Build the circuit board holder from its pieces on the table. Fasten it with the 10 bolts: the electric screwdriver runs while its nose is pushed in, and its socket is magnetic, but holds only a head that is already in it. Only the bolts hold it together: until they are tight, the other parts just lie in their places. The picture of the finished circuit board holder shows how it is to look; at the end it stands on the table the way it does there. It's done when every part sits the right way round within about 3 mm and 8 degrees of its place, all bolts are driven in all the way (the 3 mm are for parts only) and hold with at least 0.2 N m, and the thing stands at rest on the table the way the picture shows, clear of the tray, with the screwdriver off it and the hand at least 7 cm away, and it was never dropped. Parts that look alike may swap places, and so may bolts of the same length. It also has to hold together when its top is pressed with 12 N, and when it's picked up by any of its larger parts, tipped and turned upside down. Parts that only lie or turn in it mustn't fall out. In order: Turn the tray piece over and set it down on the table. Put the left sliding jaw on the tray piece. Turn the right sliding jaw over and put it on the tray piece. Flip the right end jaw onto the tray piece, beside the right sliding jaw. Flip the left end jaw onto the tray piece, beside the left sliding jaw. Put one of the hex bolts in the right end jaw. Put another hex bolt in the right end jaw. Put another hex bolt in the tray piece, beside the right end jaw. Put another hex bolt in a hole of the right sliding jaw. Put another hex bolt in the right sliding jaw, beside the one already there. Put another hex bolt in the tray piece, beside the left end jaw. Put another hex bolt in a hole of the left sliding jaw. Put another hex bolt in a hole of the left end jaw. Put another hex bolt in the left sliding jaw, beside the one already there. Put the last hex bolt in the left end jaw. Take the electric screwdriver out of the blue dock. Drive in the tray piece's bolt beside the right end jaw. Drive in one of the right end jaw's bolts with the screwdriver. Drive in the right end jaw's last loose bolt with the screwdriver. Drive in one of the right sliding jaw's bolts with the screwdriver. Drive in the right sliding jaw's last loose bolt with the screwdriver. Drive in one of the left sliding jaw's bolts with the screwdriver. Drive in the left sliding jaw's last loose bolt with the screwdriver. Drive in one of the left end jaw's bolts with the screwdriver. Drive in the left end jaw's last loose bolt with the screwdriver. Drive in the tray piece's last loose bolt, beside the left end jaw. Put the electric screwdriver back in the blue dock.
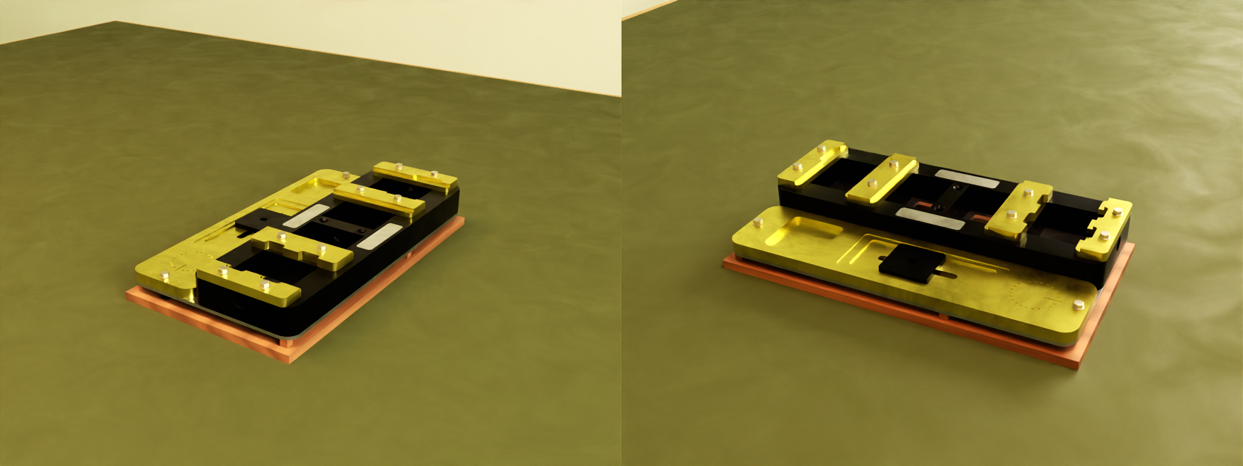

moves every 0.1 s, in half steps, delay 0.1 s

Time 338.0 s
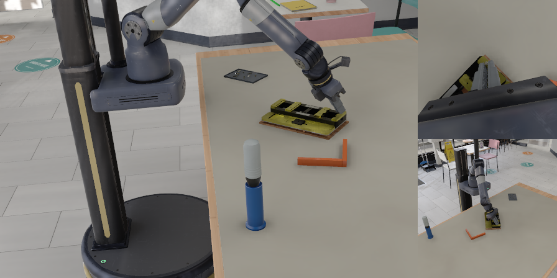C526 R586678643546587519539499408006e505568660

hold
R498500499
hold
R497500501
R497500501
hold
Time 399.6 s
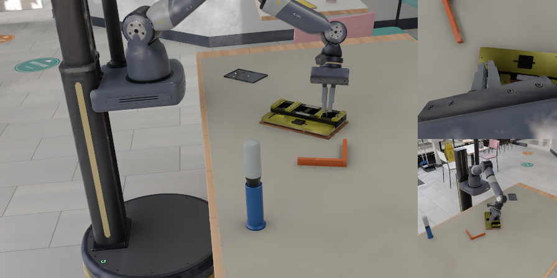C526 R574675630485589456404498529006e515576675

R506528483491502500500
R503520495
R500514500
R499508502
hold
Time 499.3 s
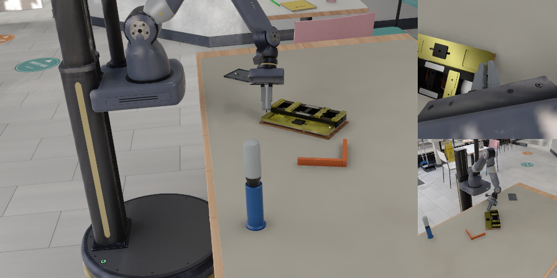C526 R530681662492586450401498512006e502552693

R497504501
R498502499
R500502500
hold
R497502501
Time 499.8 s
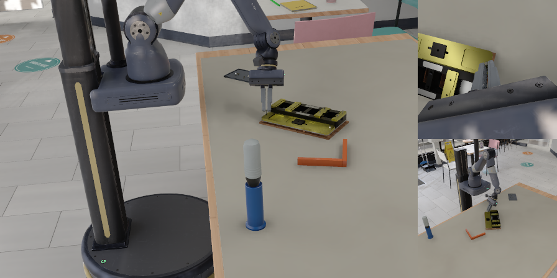C526 R530682662492586450401498512006e503553693

hold
R498500499
hold
R500500500
R500502500
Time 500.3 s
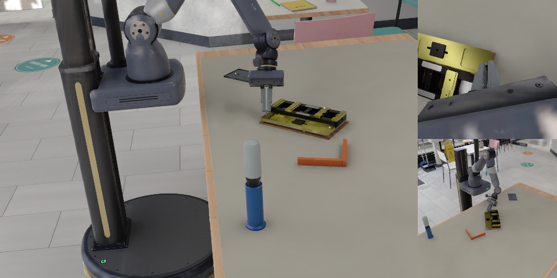C526 R530682662492586450401498512006e503553693

R498502499
hold
hold
hold
hold
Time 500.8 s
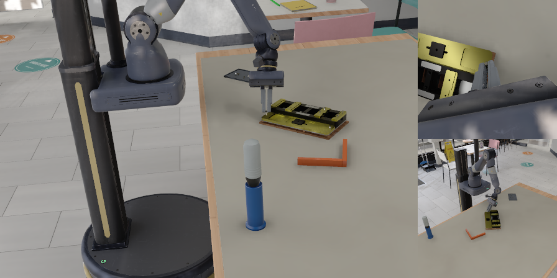C526 R530683662492586450401498512006e503553693

hold
hold
hold
hold
hold
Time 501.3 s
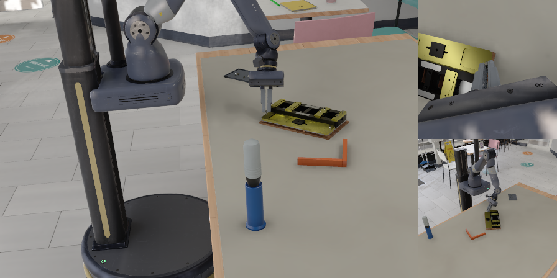C526 R530683662492586450401498512006e503553693

hold
hold
hold
hold
R498500499500500500514
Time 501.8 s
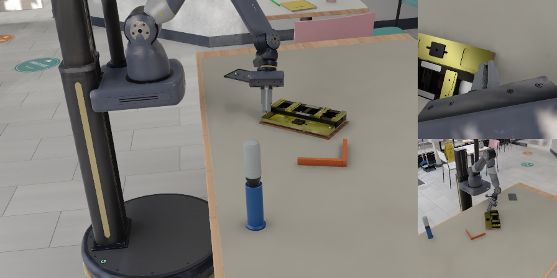C526 R530683662492586450401498512006e503553693

R498500499500500500507
hold
hold
hold
hold
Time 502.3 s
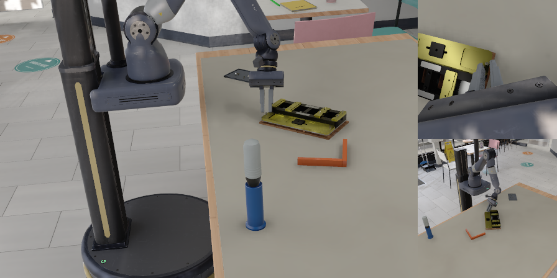C526 R530683662492586450401498512013e503553693

hold
hold
hold
hold
hold
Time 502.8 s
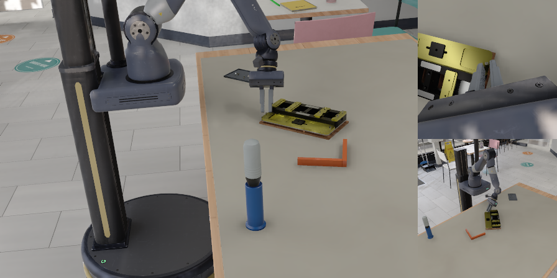C526 R530683662492586450401498512013e503553693

hold
hold
hold
hold
hold
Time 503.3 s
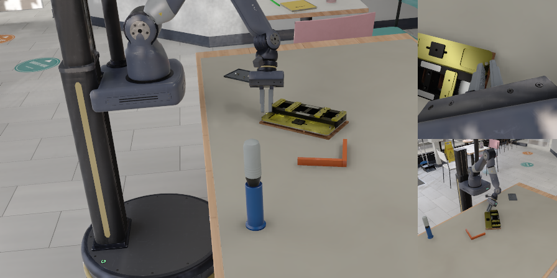C526 R530683662492586450401498512013e503553693

hold
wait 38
R500496500
R500488500501500498500
R498478504502502496504
R497468519508504497500
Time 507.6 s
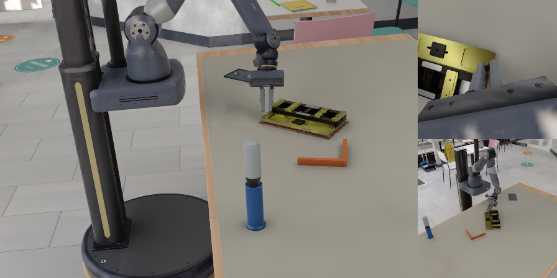C526 R530681662493587451401499512013e502551693

R496464538517508498500
R493470562531512500500
R492480581546516503500
R494486591553516502500
R494490591555516502500
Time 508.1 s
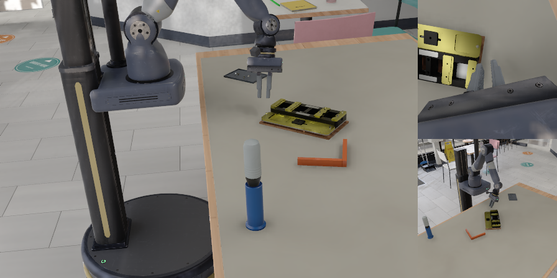C526 R529674678488597477403494522017e493543693

R492492590558516501500
R493494588559518499500
R493496588558518496500
R492498590556520495500
R492498590555520494500
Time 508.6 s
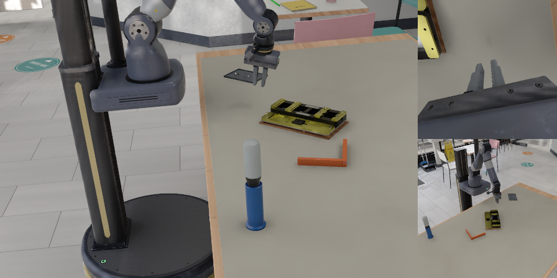C526 R526672703490595530407480530017e492543689

R493500588552520491500
R493502588548522489500
R491504588542522488500
R491504588534520486500
R492506590528520485500
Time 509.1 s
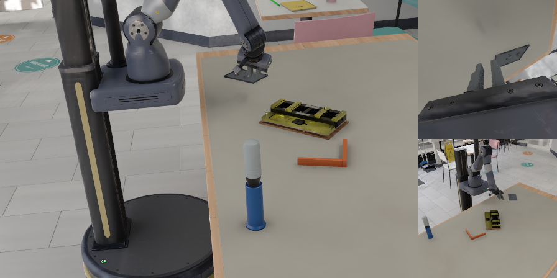C526 R524673727507573568411474538017e499549691

R492508590520516483500
R492510590510512480500
R492514590503508477500
R489518587497506476500
R488522575492504476500
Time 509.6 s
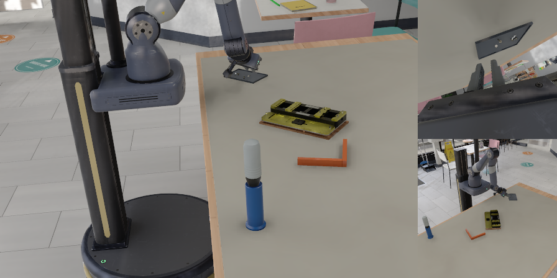C526 R523676752528562574412485545017e503555711

R490526562491500478500
R494526542494500486500
R498524521496500494500
R499518506498500499500
R498514499
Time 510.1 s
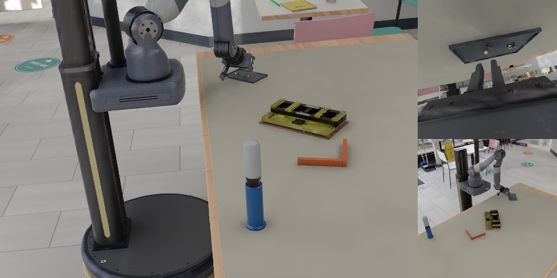C526 R521682765536562570411500546017e504562725

hold
R498500499
hold
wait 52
R498500499500500500494
R500506504
